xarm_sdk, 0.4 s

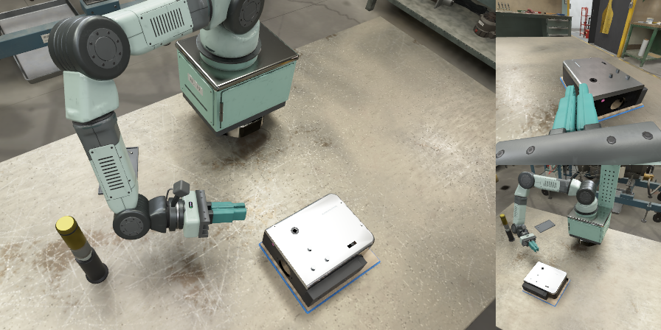R 352 -227 124, 43 89 -13, 89 -39 25, 6. Camera 662 -489 829, -46 40 -80, 57 82 8
arm.set_servo_cartesian([352.1, -227.3, 124.3, 117.6, -73.6, 127.8])
arm.set_gripper_position(54)

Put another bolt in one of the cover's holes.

arm.set_servo_cartesian([399.2, -179.2, 124.4, 7.5, -83.6, 245.1])
arm.set_gripper_position(0)
